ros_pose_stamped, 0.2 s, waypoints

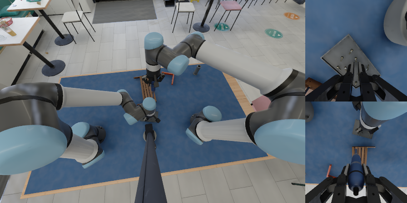R 280 -62 307, 0 0 -100, -5 100 0, 30. L 147 -15 38, 3 2 -100, -65 76 0, 9. Camera -99 -8 843, 43 -6 -90, -13 -99 0
right_pose: {position: {x: 0.2804, y: -0.0622, z: 0.3066}, orientation: {x: 0.024, y: -1.000, z: 0.002, w: 0.002}}
right_gripper: {position: 0.0301}
left_pose: {position: {x: 0.1467, y: -0.0155, z: 0.0377}, orientation: {x: -0.347, y: 0.938, z: 0.005, w: 0.017}}
left_gripper: {position: 0.0088}

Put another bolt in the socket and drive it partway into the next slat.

right_pose: {position: {x: 0.2805, y: -0.0622, z: 0.3071}, orientation: {x: 0.024, y: -1.000, z: 0.000, w: 0.002}}
right_gripper: {position: 0.0001}
left_pose: {position: {x: 0.1451, y: -0.0172, z: 0.0336}, orientation: {x: -0.335, y: 0.942, z: 0.008, w: 0.025}}
left_gripper: {position: 0.0094}
